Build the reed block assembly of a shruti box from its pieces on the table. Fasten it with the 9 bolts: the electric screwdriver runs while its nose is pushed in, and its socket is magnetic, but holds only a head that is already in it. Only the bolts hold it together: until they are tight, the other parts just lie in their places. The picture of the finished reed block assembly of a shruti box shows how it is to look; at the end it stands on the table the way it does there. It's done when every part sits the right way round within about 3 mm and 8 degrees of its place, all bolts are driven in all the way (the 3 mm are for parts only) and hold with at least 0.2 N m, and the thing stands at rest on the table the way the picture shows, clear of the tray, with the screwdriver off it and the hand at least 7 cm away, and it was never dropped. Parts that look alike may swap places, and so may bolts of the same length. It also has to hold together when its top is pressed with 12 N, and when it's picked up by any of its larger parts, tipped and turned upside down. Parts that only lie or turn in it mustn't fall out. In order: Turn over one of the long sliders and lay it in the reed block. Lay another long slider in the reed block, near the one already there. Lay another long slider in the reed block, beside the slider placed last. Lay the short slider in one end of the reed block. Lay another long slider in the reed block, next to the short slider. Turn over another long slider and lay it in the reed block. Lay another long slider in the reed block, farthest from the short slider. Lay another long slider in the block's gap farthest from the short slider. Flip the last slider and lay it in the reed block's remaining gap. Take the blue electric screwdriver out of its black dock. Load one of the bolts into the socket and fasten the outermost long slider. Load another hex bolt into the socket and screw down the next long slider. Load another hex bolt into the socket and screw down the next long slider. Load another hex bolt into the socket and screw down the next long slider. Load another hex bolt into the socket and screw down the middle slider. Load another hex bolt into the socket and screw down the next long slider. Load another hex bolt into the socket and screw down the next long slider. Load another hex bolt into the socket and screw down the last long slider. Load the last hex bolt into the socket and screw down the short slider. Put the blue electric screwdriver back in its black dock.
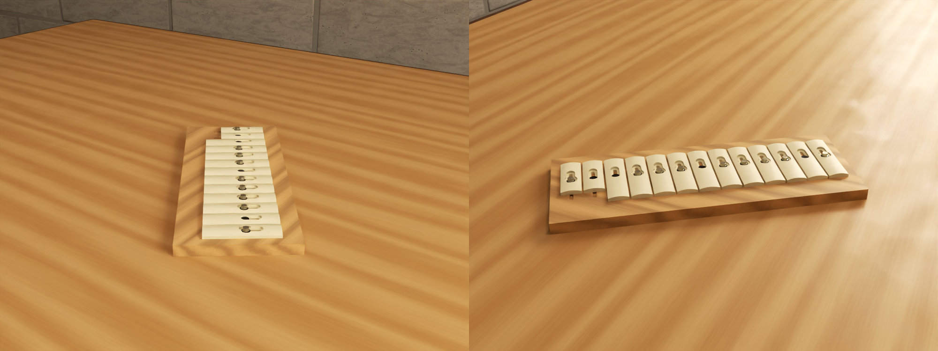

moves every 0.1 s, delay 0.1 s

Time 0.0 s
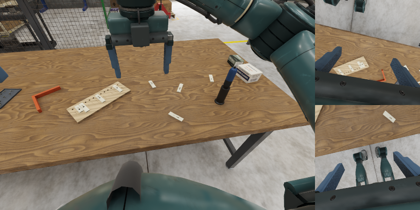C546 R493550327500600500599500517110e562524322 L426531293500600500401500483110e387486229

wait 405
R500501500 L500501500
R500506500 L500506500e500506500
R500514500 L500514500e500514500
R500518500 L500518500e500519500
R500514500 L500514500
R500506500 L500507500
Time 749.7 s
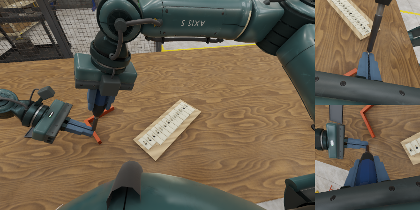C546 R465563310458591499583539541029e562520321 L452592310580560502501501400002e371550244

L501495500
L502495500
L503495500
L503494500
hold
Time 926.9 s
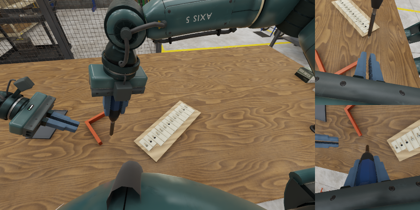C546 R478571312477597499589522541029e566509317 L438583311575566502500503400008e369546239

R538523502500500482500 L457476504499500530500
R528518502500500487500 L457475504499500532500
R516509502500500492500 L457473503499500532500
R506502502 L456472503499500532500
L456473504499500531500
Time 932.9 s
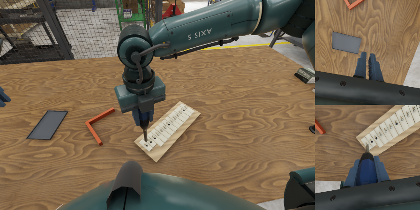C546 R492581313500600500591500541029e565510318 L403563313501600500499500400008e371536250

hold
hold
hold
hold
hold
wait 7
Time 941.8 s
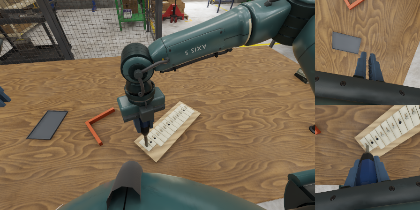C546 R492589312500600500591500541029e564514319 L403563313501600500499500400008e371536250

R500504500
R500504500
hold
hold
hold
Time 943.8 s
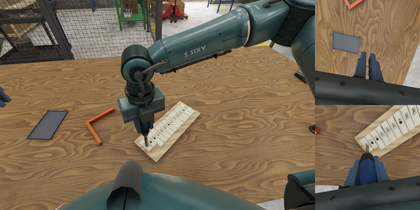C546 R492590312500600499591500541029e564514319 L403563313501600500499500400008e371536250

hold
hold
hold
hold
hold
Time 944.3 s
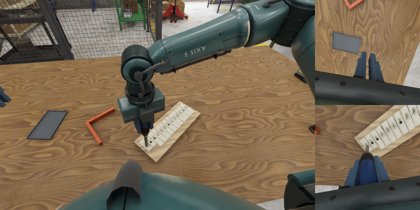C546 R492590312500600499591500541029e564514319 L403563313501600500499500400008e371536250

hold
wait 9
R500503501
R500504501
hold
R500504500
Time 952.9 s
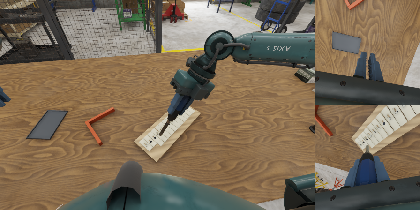C546 R520580325461590483588542521029e610526302 L403562313501600500499500400008e371535250

R544474521496513493500e517491482
R544473521497513493500
R546474521497513494500
R548476519497514494500
R551479517497514494500
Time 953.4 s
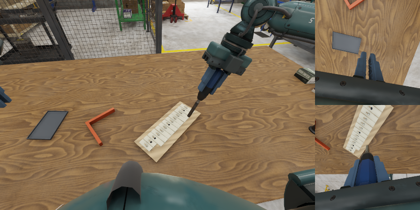C546 R547566336468594486595531494029e618524293 L403563313501600500499500400008e371536250

R552482515498513493500e511497484
R554486513498513493500
R556490511498514494500
R557494509498514494500
R557497507498514494500
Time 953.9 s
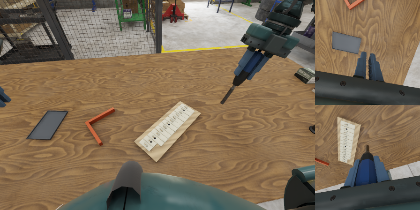C546 R576560342475596489593520470029e624525285 L403563313501600500499500400008e371536250

R556499505498514494500
R556500505499514494500
R557500504499514494500e506502488
R556500503499514494500
R556499501499514494500
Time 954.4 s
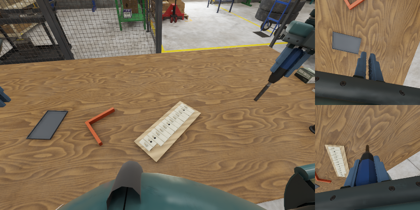C546 R605560344482598492584511446029e628527278 L403562313501600500499500400008e371535250

R555500499500514494500
R554500497500514494500
R555500494500515494500
R555501492500515494500
R556501490500514494500
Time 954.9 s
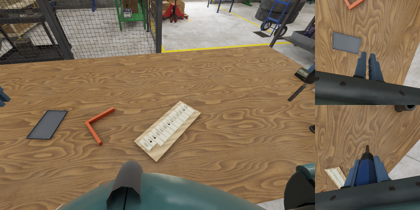C546 R634560341490599496567504426029e630529273 L403562313501600500499500400008e371535250

R556501488500514495500
R556502486501514495500
R556503486501514494500
R555502486501515494500
R547500488501513495500e499493502
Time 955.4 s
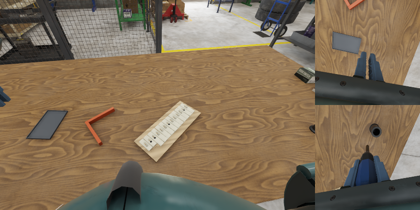C546 R661562335496600499548501412029e630530272 L403562313501600500499500400008e371535250

R531500493501508496500
R516500497500504497500
R507500499
hold
hold
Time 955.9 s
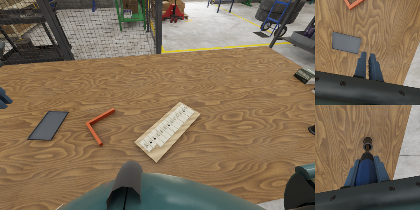C546 R670563333500600499541500409029e630530273 L403564313501600500499500400008e371536250

hold
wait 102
R497501500
R493504498
R492508497
R494512497
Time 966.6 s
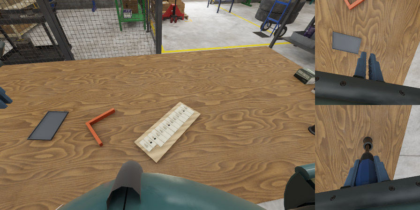C546 R668565332500600499541499409029e631532270 L403564313501600500499500400008e371536250

R496519499501500501500
R497527500
R499532499
R501534499
R501532499
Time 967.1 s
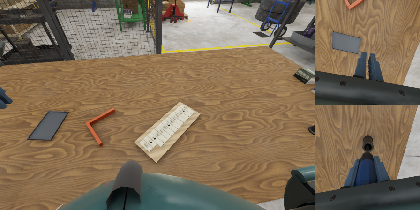C546 R666578332499600500541500409029e633536265 L403564313501600500499500400008e371536250

R499528500
R499522500
R499516500
R500512500
R500507500
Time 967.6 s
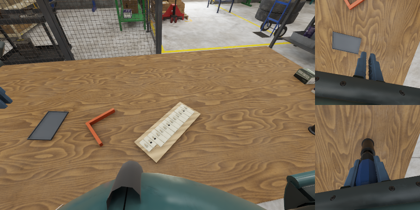C546 R666591332499600500541500409029e633537264 L403564313501600500499500400008e371536250

R500503500
hold
R500501501500500500528
hold
hold
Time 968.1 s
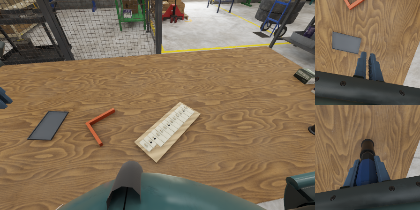C546 R666593332499600500541500409039e633537265 L403564313501600500499500400008e371536250

R500500499
hold
hold
R500495500
R501486500
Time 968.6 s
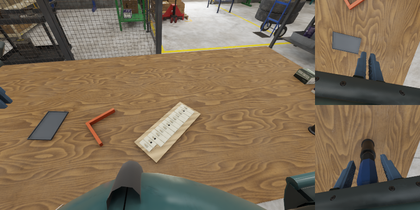C546 R666593332499600500541500409057e633537264 L403564313501600500499500400008e371536250

R501473501
R500461501
R500454501
R500454499
R500461499
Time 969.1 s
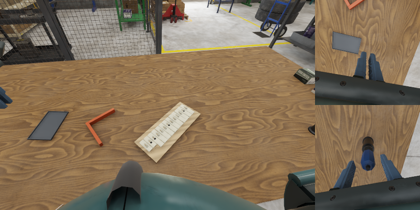C546 R667575332499600500541501409057e632534267 L403564313501600500499500400008e371536250

R500472499
R500484500
hold
R500499501
hold
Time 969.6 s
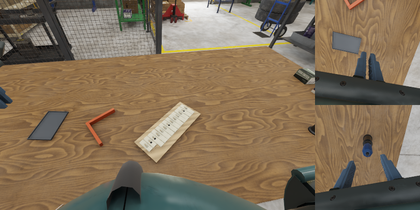C546 R667564332499600500541500409057e632532270 L403564313501600500499500400008e371536250

hold
hold
hold
hold
hold
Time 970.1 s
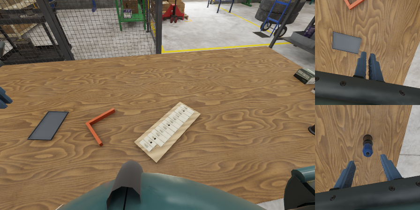C546 R667564332499600500541500409057e632532270 L403564313501600500499500400008e371536250

hold
hold
hold
hold
hold
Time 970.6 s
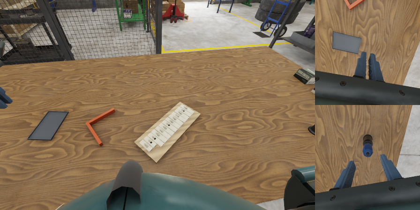C546 R667564332499600500541500409057e632532270 L403564313501600500499500400008e371536250

done
